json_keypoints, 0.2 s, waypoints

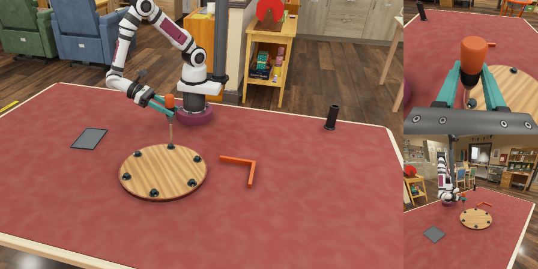R 264 -3 168, 3 93 -37, 100 -3 0, 34. Camera 1225 368 724, -81 -22 -54, -27 96 1
{"arm": {"points": [261.4, -114.0, 212.5, 237.3, -2.0, 167.8, 291.7, -3.5, 167.7]}}

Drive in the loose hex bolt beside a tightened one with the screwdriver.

{"arm": {"points": [261.9, -114.2, 211.8, 242.6, -2.6, 166.4, 287.2, -3.6, 166.8]}}
